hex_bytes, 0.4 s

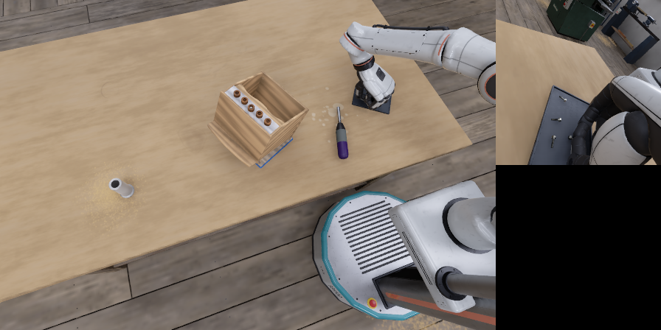R 498 836 586, 5 100 -5, 86 -7 -50, 0, tips 24 57 154, 27 73 156, 9 62 95, -14 57 86, -30 58 77. Base. Camera 838, 2 94 35, 100 -3 0

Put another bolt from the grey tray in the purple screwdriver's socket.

7F7819736800800800FFF80080080080080080080180280E80081C7FD7F77F480E800800800
